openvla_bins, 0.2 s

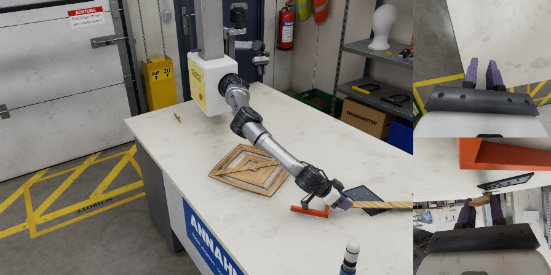R 484 225 1198, 81 49 33, -6 -49 87, 30. L 363 -424 2229, 14 99 1, -98 14 -12, 20. Base. Camera 896, -6 -86 -51

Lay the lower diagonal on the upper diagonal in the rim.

125 122 139 128 117 122 0 128 128 128 128 128 128 55 128 128 128
